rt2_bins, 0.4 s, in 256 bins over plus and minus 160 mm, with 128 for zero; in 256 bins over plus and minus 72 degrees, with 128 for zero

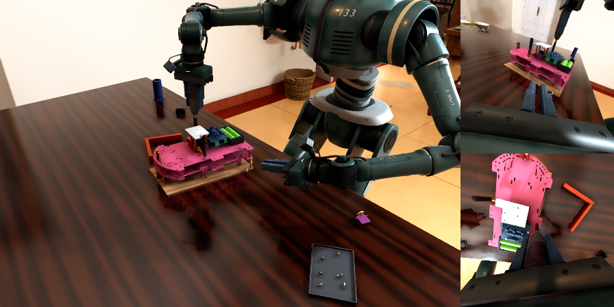R 471 -197 197, 0 0 -100, 34 -94 0, 31. L 434 95 100, 33 -92 -22, -94 -34 0, 9. Base. Camera 1031 685 634, -53 -67 -51, -78 62 0

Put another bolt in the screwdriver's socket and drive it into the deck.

0 128 128 126 128 128 128 254 128 128 128 128 128 128 233 128 128 128
